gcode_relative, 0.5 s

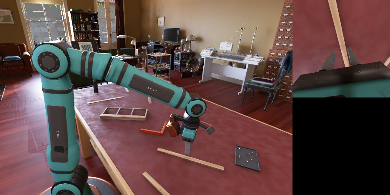R 314 -505 56, 0 0 -100, -100 3 0, 40. Base. Camera -353 -579 578, 85 36 -38, 39 -92 0

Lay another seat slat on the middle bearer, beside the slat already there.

G91 G1 X-1.0 Y-2.0 Z-7.2
